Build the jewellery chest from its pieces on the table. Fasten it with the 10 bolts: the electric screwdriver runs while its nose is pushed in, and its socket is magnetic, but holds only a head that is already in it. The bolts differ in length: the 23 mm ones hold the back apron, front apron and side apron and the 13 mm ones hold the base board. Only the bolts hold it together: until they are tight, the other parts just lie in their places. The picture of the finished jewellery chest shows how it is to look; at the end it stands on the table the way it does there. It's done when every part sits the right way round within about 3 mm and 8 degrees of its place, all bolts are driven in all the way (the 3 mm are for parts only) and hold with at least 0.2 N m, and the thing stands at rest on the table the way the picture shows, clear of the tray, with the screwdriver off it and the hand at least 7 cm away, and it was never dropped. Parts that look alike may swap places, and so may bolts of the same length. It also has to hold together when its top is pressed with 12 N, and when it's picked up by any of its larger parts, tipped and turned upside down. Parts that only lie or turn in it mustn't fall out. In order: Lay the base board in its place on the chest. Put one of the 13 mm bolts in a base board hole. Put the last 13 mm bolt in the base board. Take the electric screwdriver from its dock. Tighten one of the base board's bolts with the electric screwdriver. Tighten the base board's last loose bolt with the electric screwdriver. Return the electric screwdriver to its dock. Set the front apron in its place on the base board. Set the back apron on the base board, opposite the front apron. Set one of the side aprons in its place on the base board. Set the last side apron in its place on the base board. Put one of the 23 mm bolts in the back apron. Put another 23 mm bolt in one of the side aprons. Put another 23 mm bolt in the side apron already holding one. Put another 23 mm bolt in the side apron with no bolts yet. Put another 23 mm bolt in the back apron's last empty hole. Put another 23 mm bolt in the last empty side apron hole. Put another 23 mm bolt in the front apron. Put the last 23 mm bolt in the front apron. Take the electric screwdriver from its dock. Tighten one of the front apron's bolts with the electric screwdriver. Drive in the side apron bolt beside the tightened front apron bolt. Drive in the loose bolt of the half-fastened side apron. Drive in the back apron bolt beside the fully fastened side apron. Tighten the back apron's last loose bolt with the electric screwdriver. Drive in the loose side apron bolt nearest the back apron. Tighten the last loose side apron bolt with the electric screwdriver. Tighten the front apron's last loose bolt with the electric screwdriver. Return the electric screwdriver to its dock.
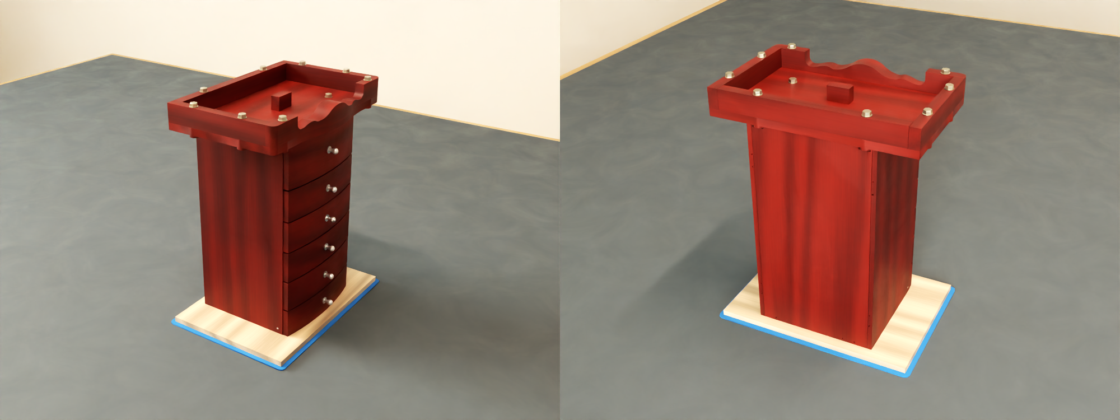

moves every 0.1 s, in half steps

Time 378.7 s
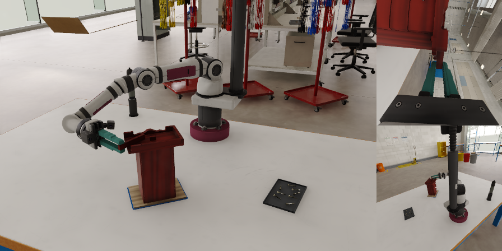C524 R450612468574501433500400498015

hold
hold
hold
hold
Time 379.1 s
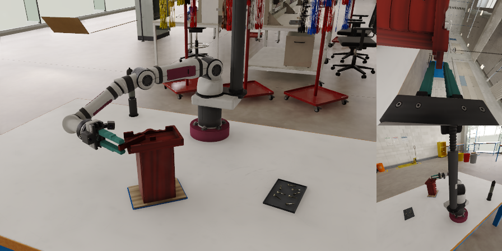C524 R450612468574501433500400499026

hold
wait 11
R498500502
R495500506
R491500509
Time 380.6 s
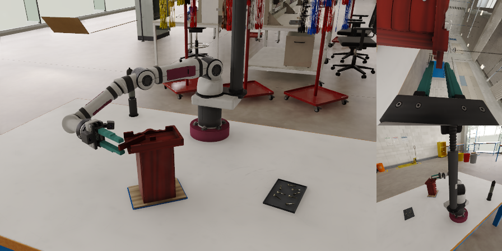C524 R449612469574501433500400498026

R489500513
R487494513
R487488511
R491478507505500507500
